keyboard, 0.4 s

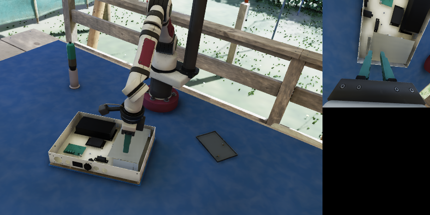R -49 659 692, -8 98 15, 9 -15 99, 24. Camera 768, 6 58 81, 100 -9 0

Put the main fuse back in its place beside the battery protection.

> a75 f11 w10 k7 e6 l4
